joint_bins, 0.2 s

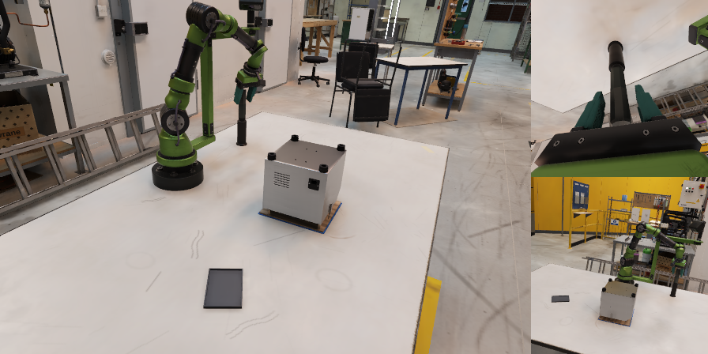R joints -45 15 37 104 -146 -71 114, 10 403 199, -35 14 -93, -35 -94 -1, 54. Camera 752 -830 563, -40 80 -45, 88 47 5

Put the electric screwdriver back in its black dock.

133 118 126 124 138 115 136 148
